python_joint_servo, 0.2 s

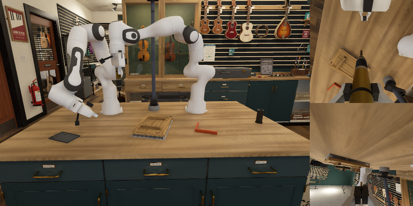R joints -31 17 12 138 38 68 15, 438 -370 109, -27 75 -60, -90 -42 -11, 2. L joints 37 22 28 86 -11 74 1, 389 -220 367, 0 -1 -100, -91 -41 0, 31. Camera 1476 -19 463, -97 2 -26, 2 100 -1
right.servo_j([-0.538, 0.304, 0.215, 2.412, 0.671, 1.190, 0.266])
right.gripper.move(0.002)
left.servo_j([0.653, 0.386, 0.491, 1.506, -0.188, 1.286, 0.014])
left.gripper.move(0.031)

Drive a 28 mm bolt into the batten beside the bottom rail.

right.servo_j([-0.548, 0.370, 0.254, 2.402, 0.781, 1.353, 0.274])
right.gripper.move(0.000)
left.servo_j([0.652, 0.391, 0.490, 1.507, -0.189, 1.278, 0.010])
left.gripper.move(0.000)
